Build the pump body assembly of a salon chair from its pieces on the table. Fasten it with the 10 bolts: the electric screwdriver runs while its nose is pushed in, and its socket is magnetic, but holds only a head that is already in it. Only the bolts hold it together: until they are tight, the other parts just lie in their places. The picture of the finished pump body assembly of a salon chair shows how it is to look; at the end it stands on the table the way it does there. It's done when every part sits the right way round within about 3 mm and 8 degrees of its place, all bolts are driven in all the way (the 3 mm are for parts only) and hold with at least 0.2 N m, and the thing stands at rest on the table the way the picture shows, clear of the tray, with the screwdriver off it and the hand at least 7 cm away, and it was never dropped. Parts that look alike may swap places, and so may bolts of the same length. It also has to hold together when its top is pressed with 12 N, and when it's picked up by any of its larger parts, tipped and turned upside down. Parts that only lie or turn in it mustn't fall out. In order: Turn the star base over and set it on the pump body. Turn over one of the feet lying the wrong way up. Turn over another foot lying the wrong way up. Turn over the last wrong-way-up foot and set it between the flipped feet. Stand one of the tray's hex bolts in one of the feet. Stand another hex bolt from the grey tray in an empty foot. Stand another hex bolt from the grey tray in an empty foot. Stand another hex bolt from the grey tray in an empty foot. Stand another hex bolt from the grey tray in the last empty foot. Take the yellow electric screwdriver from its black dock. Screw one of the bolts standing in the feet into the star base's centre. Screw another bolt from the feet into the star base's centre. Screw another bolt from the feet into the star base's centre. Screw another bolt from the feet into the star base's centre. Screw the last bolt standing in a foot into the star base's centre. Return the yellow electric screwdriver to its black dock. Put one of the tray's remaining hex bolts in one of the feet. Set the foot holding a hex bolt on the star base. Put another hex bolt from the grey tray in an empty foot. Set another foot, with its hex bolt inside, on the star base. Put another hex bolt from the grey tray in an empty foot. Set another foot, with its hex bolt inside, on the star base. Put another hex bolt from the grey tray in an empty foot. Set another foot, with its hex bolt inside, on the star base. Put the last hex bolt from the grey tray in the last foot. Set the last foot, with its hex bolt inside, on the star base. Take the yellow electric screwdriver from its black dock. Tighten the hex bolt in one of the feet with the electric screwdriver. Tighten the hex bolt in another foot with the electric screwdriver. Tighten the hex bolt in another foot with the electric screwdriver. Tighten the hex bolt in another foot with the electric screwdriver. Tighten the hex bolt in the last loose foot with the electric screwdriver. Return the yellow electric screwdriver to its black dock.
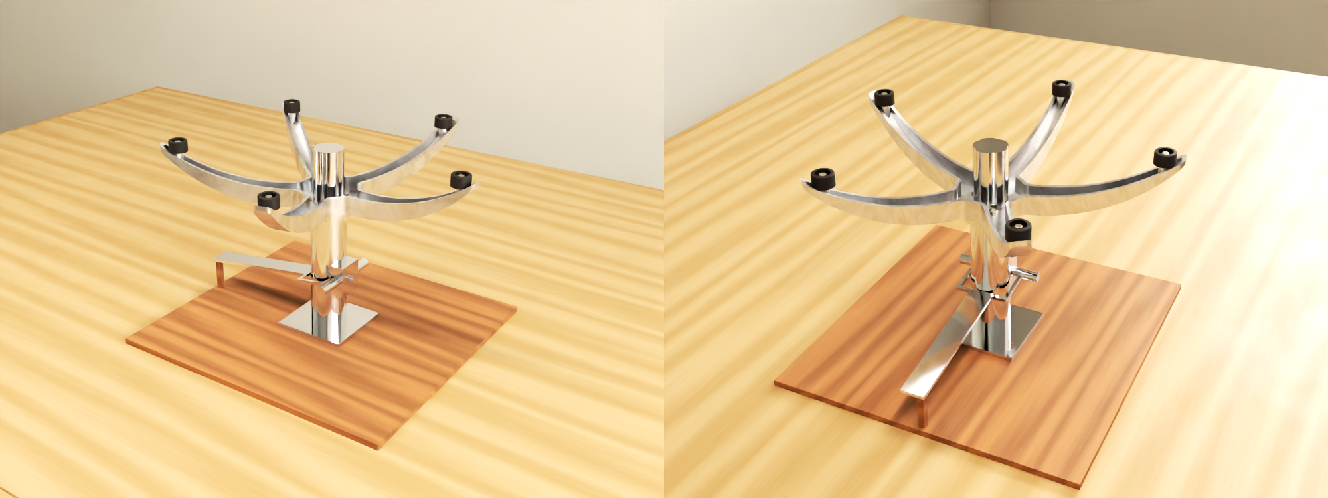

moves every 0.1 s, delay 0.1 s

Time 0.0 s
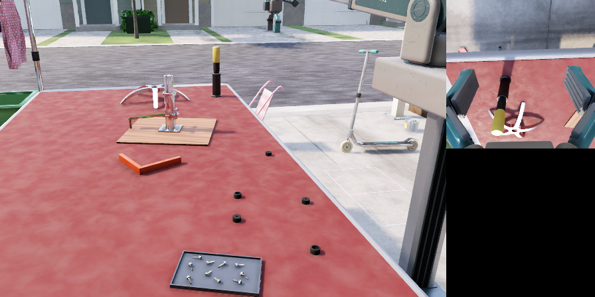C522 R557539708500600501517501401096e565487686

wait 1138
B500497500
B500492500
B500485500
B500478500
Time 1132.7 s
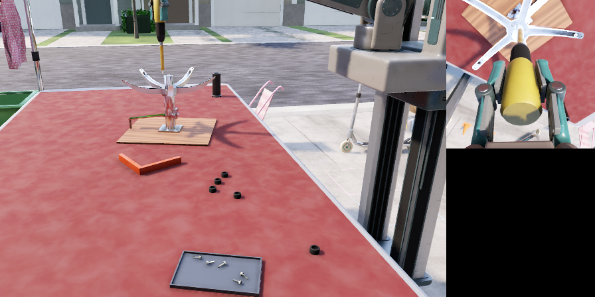C522 R450516584499600500427499568034e474468582

hold
hold
hold
hold
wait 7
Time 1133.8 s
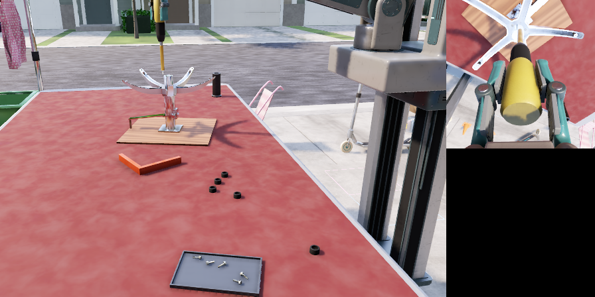C522 R450516584499600500427499568034e474468582

hold
hold
hold
hold
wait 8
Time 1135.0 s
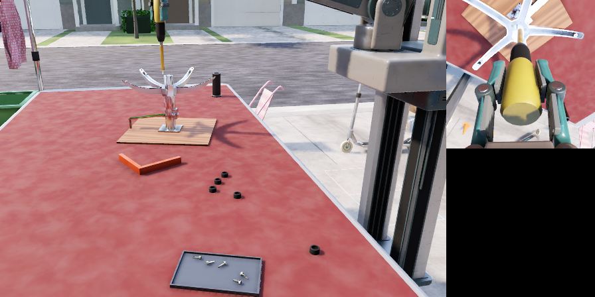C522 R450516584499600500427499568034e474468582

hold
hold
hold
hold
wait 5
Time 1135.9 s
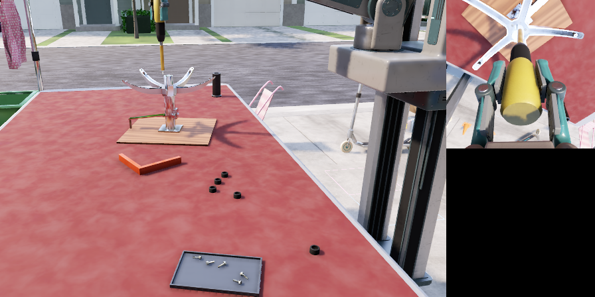C522 R450516584499600500427499568034e474468582

hold
hold
hold
hold
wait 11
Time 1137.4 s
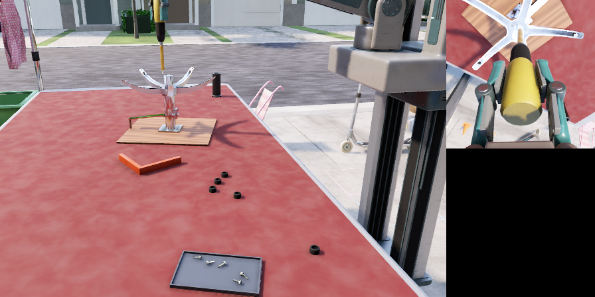C522 R450516584499600500427499568034e474468582

hold
hold
hold
hold
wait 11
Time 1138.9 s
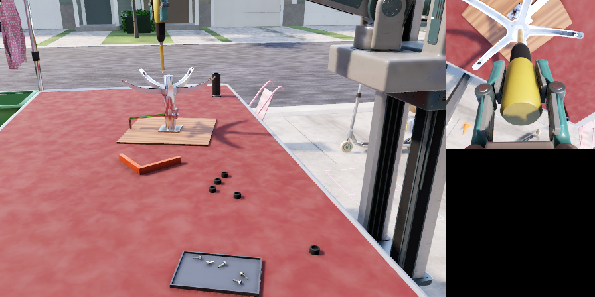C522 R450516584499600500427499568034e474468582

hold
hold
hold
hold
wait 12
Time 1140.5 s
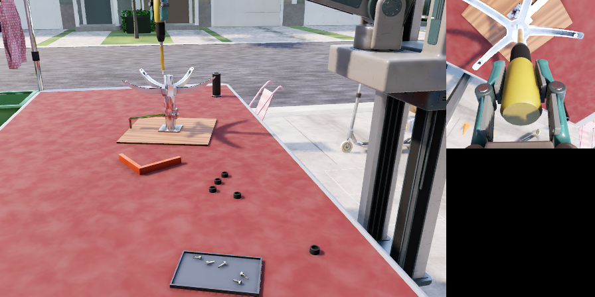C522 R450516584499600500427499568034e474468582

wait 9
R500500500
R499503500
R497508500
R497514500
R497520500
R499524500
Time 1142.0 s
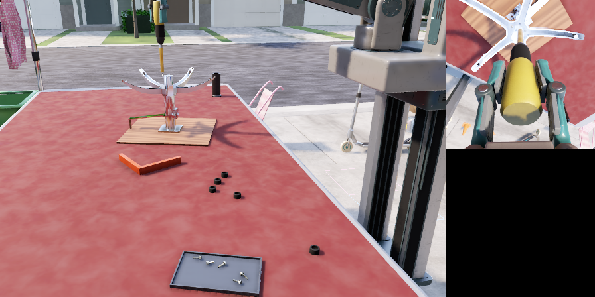C522 R449519584499600500427500568034e474471582

R500525500
R501523500
R501519500
R501514500
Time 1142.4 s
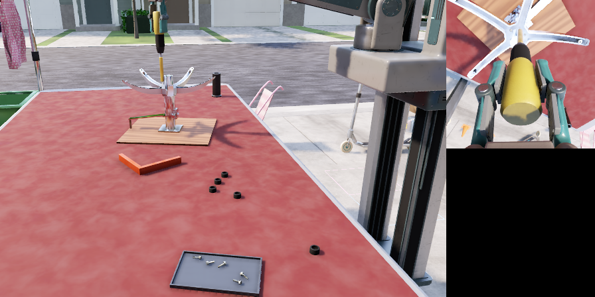C522 R449527584499600500427499568034e474478582

R501509500
hold
hold
hold
